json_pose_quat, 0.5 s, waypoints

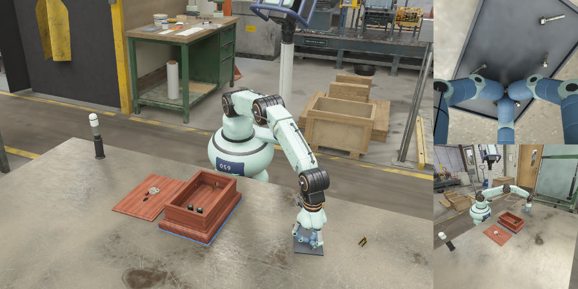R 477 469 9, -3 7 -100, -22 97 8, 7, tips 0 -11 132, 10 6 132, -10 6 133. Base. Camera 1561 565 907, -82 -34 -45, -39 92 2
{"arm": {"position": [0.477, 0.469, 0.009], "rotation": [0.012, 0.113, -0.993, -0.038], "gripper": 0.007, "thumb": [0.000, -0.011, 0.132], "index": [0.010, 0.006, 0.132], "middle": [-0.010, 0.006, 0.133]}, "base": [0.000, 0.000, 0.000]}

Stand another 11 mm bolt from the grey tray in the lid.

{"arm": {"position": [0.477, 0.468, 0.003], "rotation": [0.011, 0.113, -0.993, -0.039], "middle": [-0.009, 0.006, 0.132]}}
